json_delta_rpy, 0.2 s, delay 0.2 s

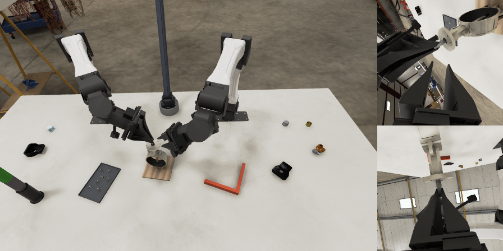R 342 -24 183, 13 85 -51, -99 14 -2, 5. L 364 24 205, 6 -88 -47, 54 43 -72, 26. Camera 752 130 717, -66 -3 -75, 0 100 -3

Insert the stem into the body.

{"right": {"position": {"x": 0.0, "y": 0.0, "z": -1.0}, "rotation": {"roll": 0.0, "pitch": 0.0, "yaw": 0.1}, "grip": 0.02}}
